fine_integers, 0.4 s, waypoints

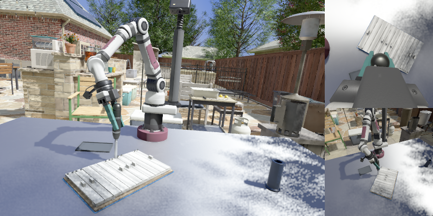R 332 -113 156, 14 41 -90, 95 -31 0, 31. Camera 1064 57 396, -98 -1 -21, -3 100 7
33212,-11319,15621,-22862,-16687,-5268,3096

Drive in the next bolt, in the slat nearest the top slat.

33206,-11120,16221,-22907,-16676,-5279,0
